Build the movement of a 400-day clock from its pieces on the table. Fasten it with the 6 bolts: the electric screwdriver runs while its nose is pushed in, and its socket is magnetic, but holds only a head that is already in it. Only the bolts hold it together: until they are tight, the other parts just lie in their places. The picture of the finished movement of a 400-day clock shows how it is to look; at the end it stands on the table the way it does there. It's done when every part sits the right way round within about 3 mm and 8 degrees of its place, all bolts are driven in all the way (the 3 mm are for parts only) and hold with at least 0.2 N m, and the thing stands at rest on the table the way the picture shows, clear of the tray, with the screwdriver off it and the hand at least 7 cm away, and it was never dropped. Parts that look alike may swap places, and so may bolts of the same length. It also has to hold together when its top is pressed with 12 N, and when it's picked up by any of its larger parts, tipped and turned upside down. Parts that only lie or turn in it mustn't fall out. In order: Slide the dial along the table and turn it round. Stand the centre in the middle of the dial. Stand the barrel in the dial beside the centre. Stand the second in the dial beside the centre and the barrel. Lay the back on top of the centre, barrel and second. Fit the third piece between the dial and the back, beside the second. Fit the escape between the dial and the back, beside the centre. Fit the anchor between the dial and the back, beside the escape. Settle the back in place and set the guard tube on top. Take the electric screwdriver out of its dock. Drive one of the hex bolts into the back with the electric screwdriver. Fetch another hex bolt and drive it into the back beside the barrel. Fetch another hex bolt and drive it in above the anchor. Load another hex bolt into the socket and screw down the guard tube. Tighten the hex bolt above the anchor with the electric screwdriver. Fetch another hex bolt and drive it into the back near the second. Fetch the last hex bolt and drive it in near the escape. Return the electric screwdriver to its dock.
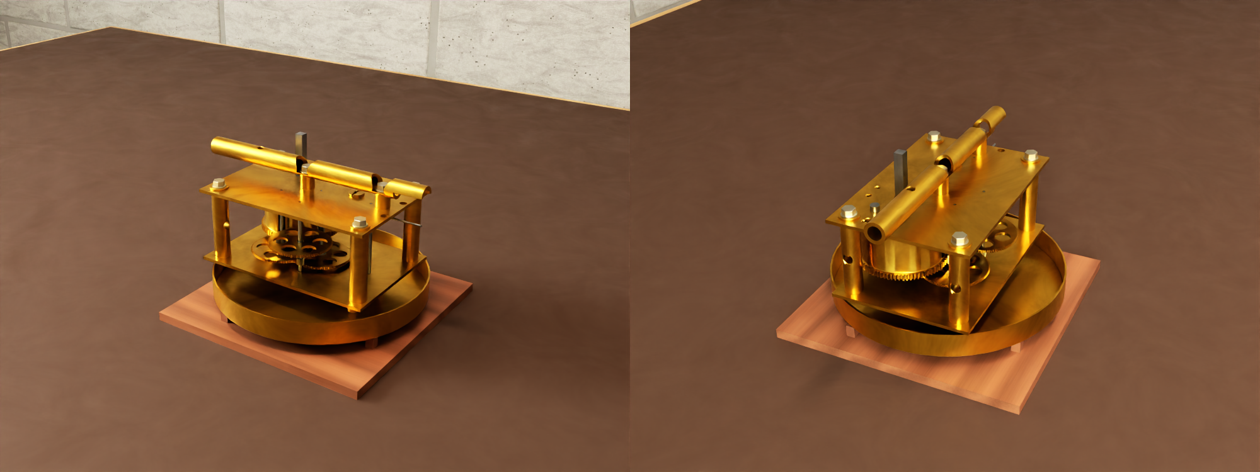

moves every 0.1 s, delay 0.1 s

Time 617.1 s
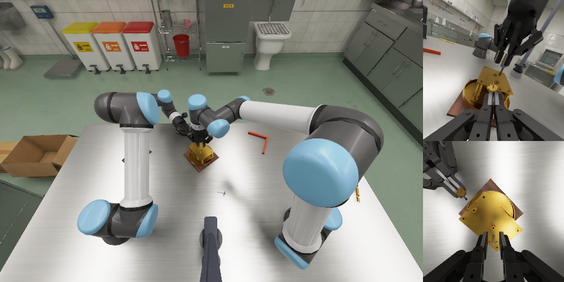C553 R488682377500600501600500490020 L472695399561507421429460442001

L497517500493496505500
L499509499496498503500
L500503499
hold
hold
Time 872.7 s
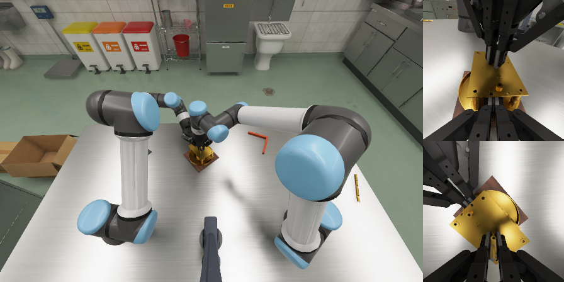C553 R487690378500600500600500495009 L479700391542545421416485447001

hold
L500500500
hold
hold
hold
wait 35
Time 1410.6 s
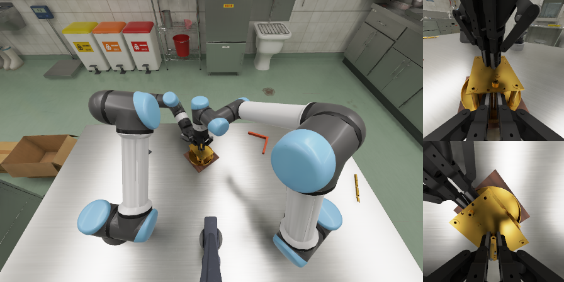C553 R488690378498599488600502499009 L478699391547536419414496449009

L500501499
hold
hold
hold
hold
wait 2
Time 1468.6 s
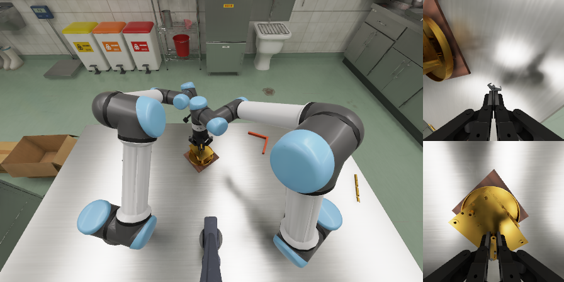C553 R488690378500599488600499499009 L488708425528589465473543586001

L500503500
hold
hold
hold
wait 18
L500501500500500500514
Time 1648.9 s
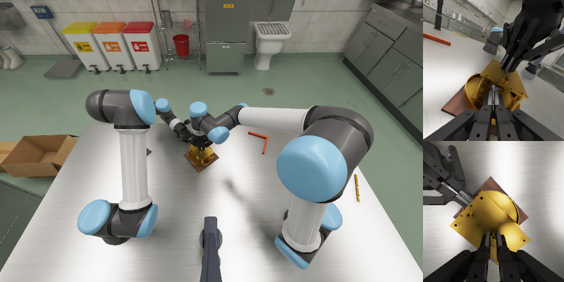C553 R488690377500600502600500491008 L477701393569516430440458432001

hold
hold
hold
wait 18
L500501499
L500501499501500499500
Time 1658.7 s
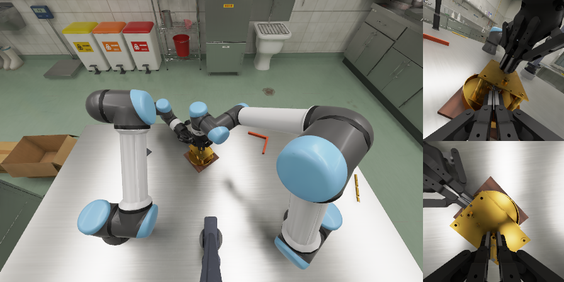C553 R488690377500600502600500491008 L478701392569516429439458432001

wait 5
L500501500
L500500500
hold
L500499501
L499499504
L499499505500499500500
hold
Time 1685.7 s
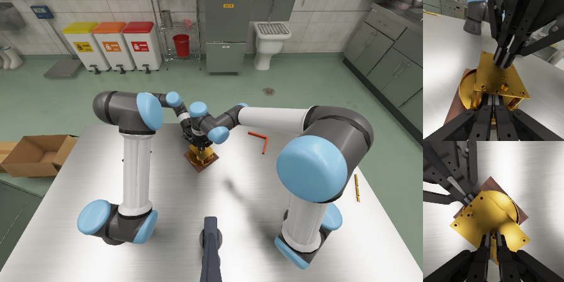C553 R488690377500600502600500491008 L480700391543537418422468446001

L500500498506503498500
L500500499505503497500
L499500499504502496500
L499501499503502496500
L499501499503502496500
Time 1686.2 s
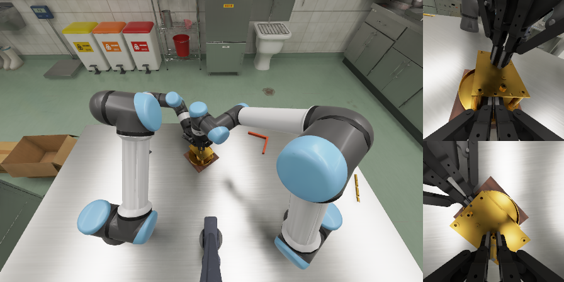C553 R488690377500600502600500491008 L480700391541542419419477446001

L499501500503502497500
hold
hold
hold
hold
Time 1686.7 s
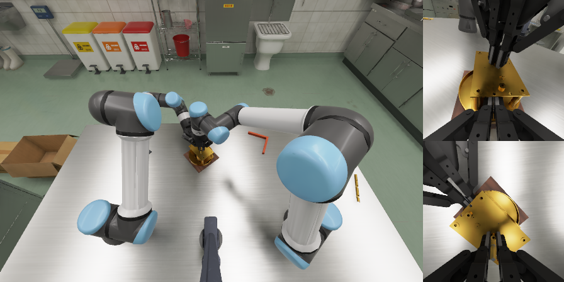C553 R488690377500600502600500491008 L479700391541543420417481448001

hold
hold
hold
hold
hold
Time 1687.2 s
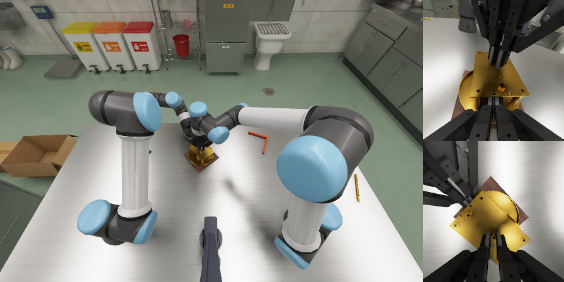C553 R488690377500600502600500491008 L479700391541543420417481448001

hold
hold
hold
hold
hold
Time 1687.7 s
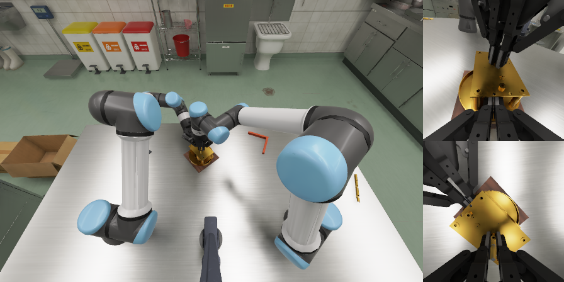C553 R488690377500600502600500491008 L479700391541543420417481448001

hold
hold
hold
hold
hold
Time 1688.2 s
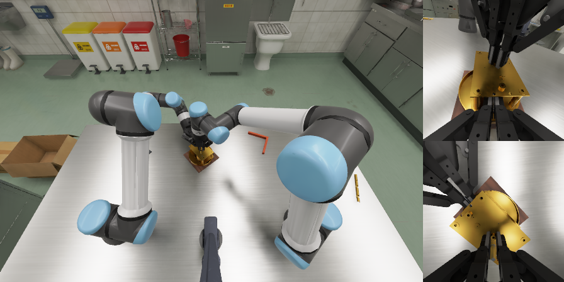C553 R488690377500600502600500491008 L479700391541543420417481448001

hold
hold
hold
hold
hold
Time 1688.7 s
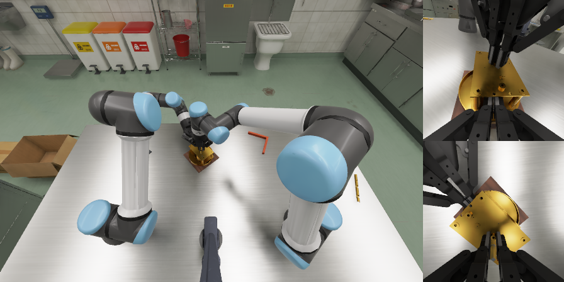C553 R488690377500600502600500491008 L479700391541543420417481448001

hold
hold
L500501500
hold
hold
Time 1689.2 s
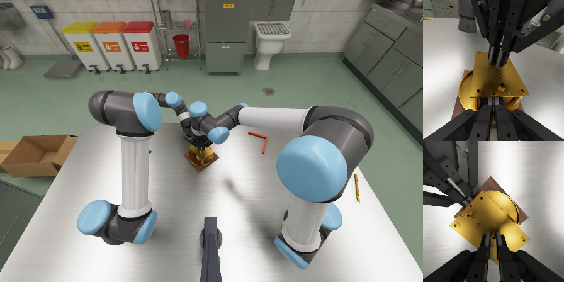C553 R488690377500600502600500491008 L479700391541543420417481448001

hold
hold
hold
hold
hold
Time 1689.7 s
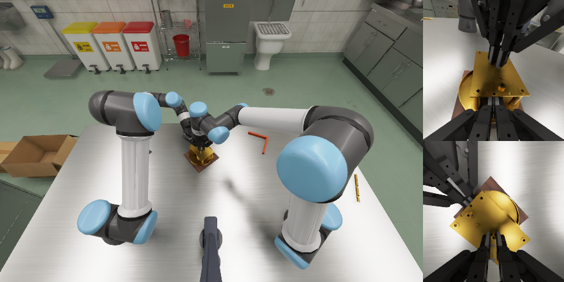C553 R488690377500600502600500491008 L479700391541543420417481448001

hold
hold
hold
hold
hold
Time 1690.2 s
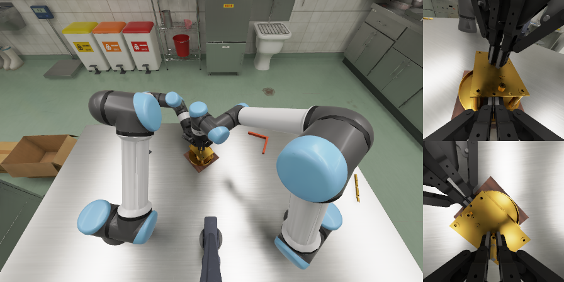C553 R488690377500600502600500491008 L479700391541543420417481448001

hold
hold
hold
hold
hold
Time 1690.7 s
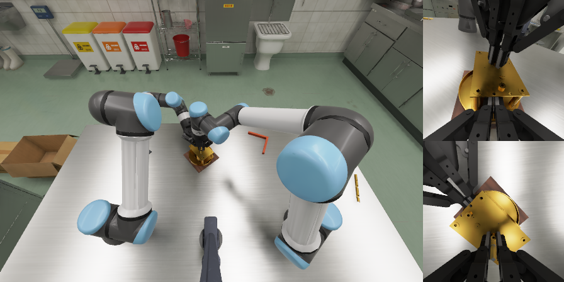C553 R488690377500600502600500491008 L479700391541543420417481448001

hold
hold
hold
hold
hold
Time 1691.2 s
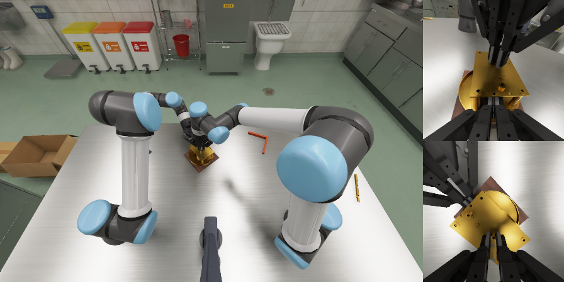C553 R488690377500600502600500491008 L479700391541543420417481448001

hold
hold
hold
hold
hold
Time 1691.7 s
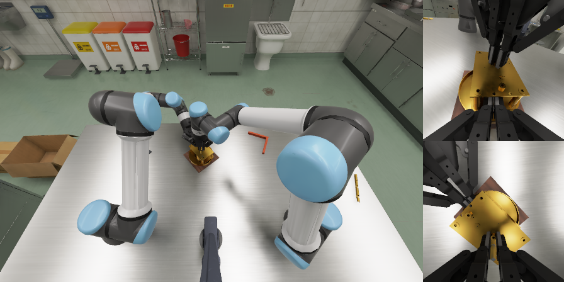C553 R488690377500600502600500491008 L479700391541543420417481448001

hold
hold
hold
hold
hold
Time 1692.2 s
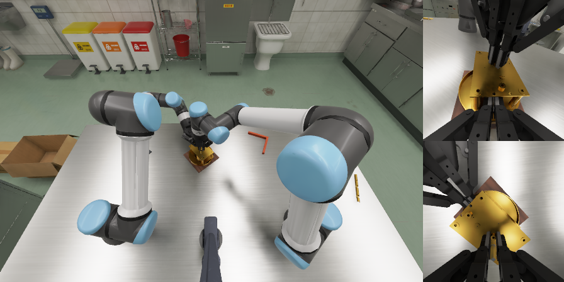C553 R488690377500600502600500491008 L479700391541543420417481448001

hold
hold
hold
hold
hold
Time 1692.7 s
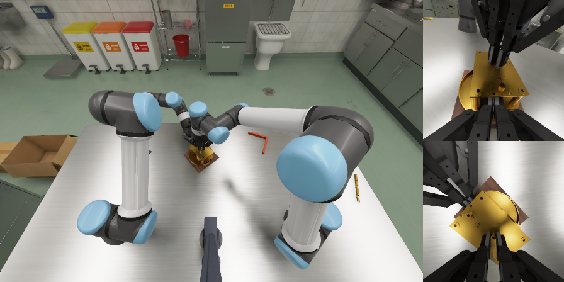C553 R488690377500600502600500491008 L479700391541543420417481448001

hold
hold
hold
hold
hold
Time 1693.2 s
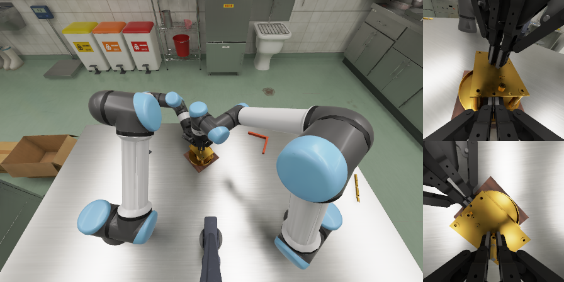C553 R488690377500600502600500491008 L479700391541543420417481448001

hold
hold
hold
hold
hold
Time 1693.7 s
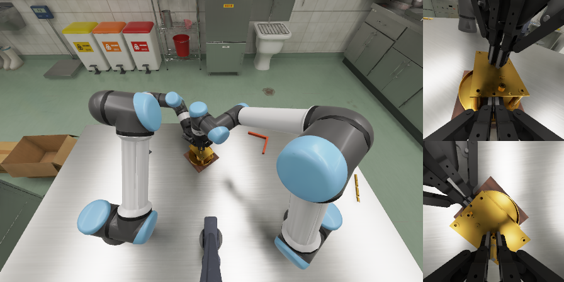C553 R488690377500600502600500491008 L479700391541543420417481448001

hold
hold
hold
hold
hold
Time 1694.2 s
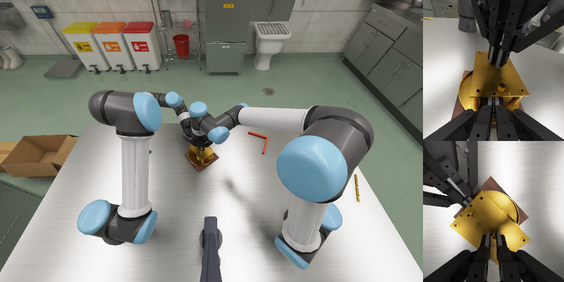C553 R488690377500600502600500491008 L479700391541543420417481448001

hold
hold
hold
hold
hold
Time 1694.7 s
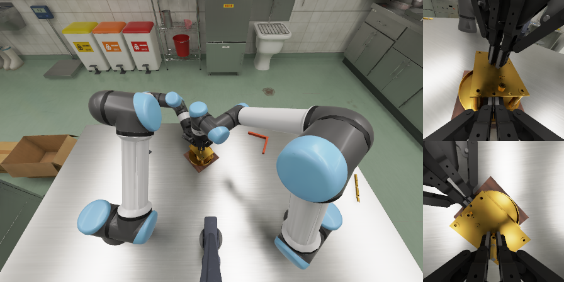C553 R488690377500600502600500491008 L479700391541543420417481448001

hold
hold
hold
hold
hold
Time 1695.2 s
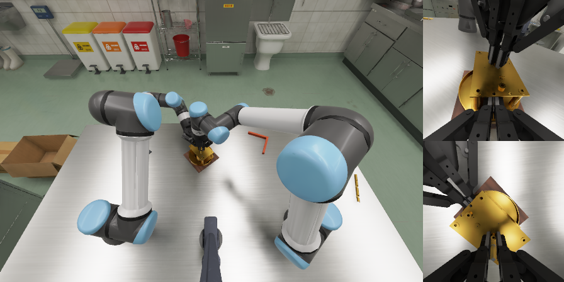C553 R488690377500600502600500491008 L479700391541543420417481448001

hold
hold
hold
hold
hold
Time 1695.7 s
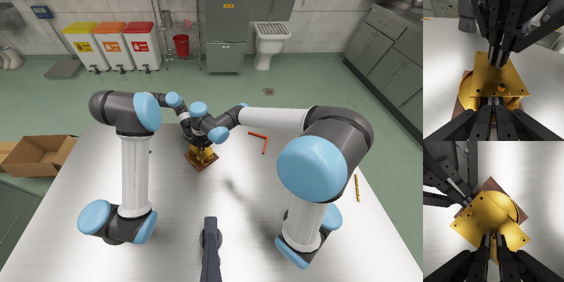C553 R488690377500600502600500491008 L479700391541543420417481448001

hold
hold
hold
hold
hold
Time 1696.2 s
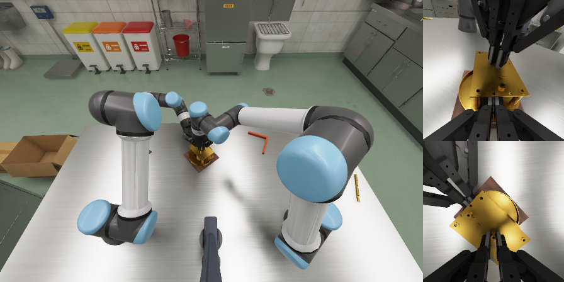C553 R488690377500600502600500491008 L479700391541543420417481448001

hold
hold
hold
hold
hold
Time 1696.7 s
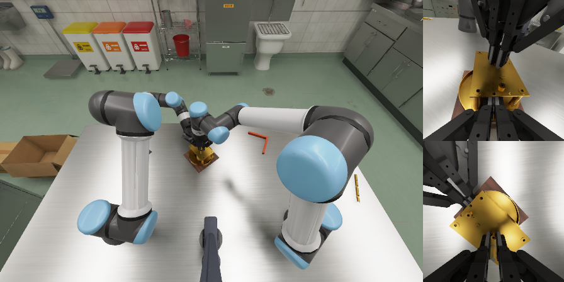C553 R488690377500600502600500491008 L479700391541543420417481448001

hold
hold
hold
hold
L500501500501500499500
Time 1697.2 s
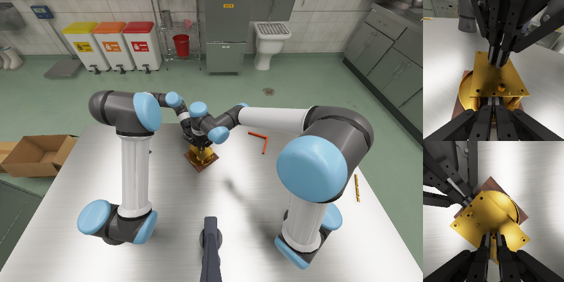C553 R488690377500600502600500491008 L479700391541543420417481448001

L500501499502501498500
L499501499503501496500
L499501498503500496500
L499501498502499496500
L499501498502500497500
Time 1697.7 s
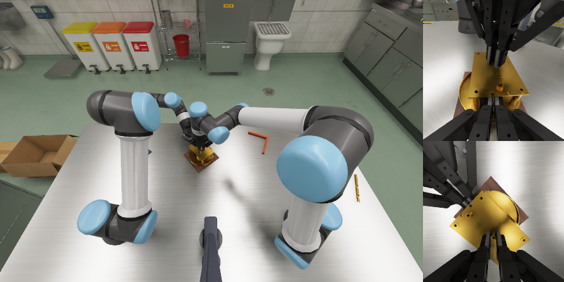C553 R488690377500600502600500491008 L479700390543544421416487447001

L499501499503500497500
L499502499503499497500
L499502499502498498500
L499502499501499499500
hold
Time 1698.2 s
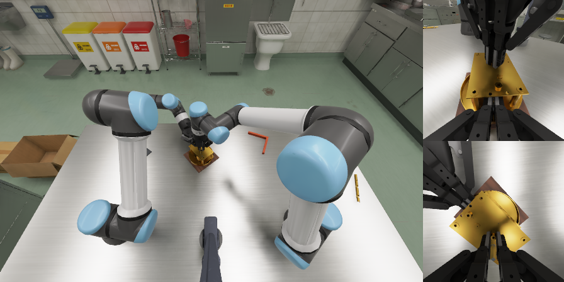C553 R488690377500600502600500491008 L479700390547544424417493445001

hold
hold
hold
hold
hold
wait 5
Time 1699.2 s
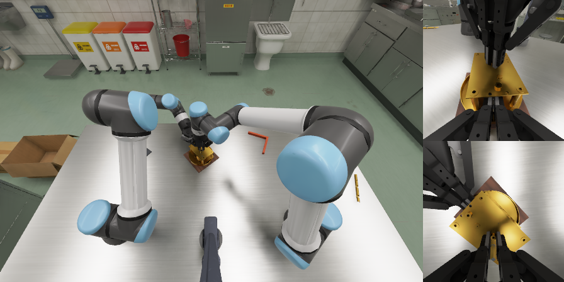C553 R488690377500600502600500491008 L479700390547544423417493445001

hold
hold
hold
hold
hold
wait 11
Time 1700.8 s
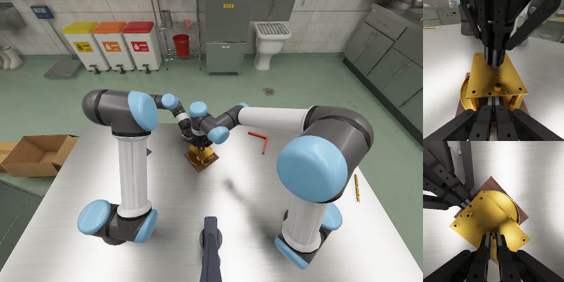C553 R488690377500600502600500491008 L479700390547544423417493445001

hold
hold
hold
hold
hold
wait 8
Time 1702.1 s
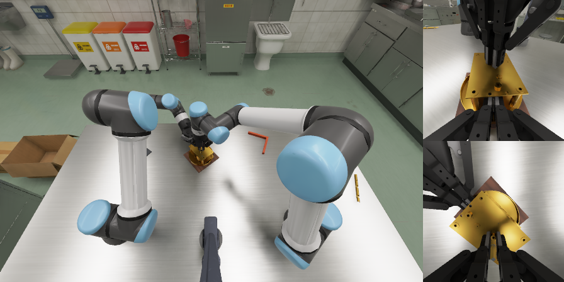C553 R488690377500600502600500491008 L479700390547544423417493445001

hold
hold
hold
hold
hold
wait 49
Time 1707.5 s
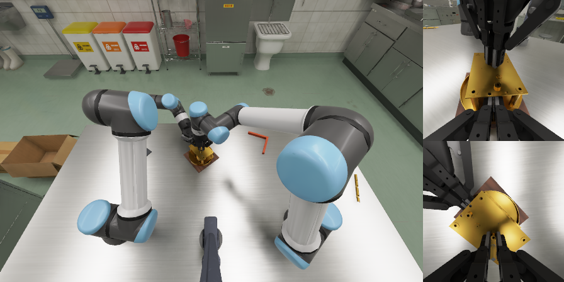C553 R488690377500600502600500491008 L479700390547544423417494445001

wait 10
L500501498501499500500
L500500498503497501500
L499500497504497501500
hold
hold
hold
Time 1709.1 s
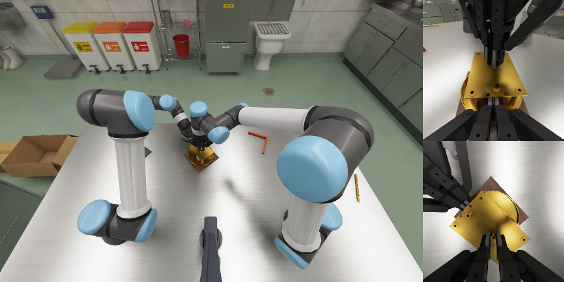C553 R488690377500600502600500491008 L478700390549548427419495442001

hold
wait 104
L500502499
hold
hold
hold
